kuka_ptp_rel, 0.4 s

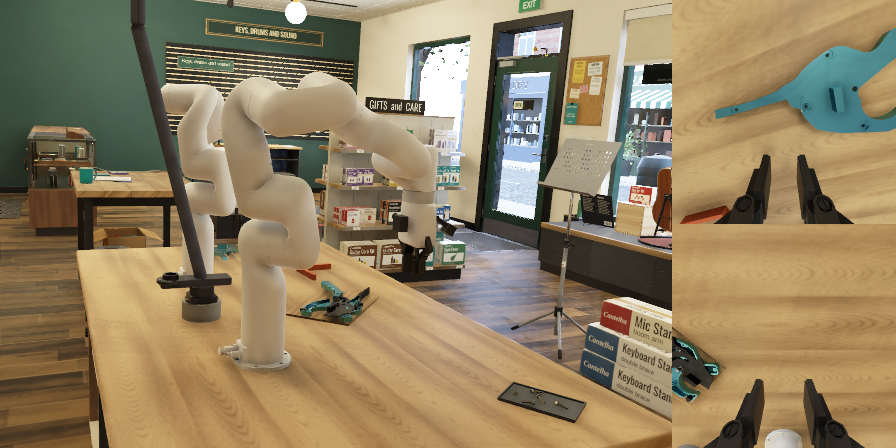R joints -140 23 143 139 -16 60 13, 428 -331 960, 0 0 -100, 0 -100 0, 40. L joints -43 -12 -12 148 -1 47 -74, 262 612 882, -1 -7 -100, 33 94 -7, 26. Camera -349 -1552 1293, 42 89 -17, 91 -41 6

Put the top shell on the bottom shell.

L: PTP_REL {A1 -3.81, A2 10.67, A3 -5.01, A4 -9.29, A5 2.70, A6 -0.87, A7 2.35}
